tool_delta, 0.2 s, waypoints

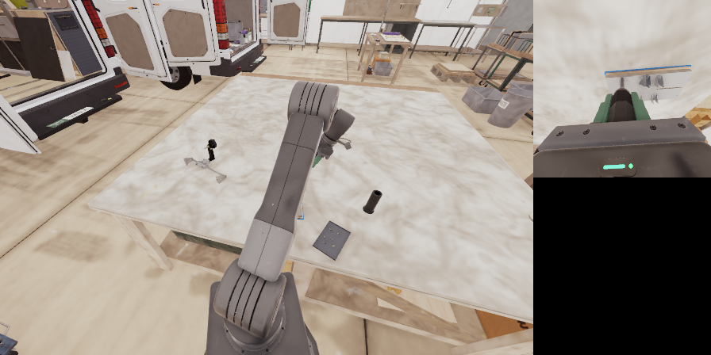R 209 584 731, -38 92 4, -5 2 -100, 32. Base. Camera 736, 0 68 73, 100 0 0

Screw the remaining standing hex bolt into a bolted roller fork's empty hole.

R496499502499505499490 B500500500
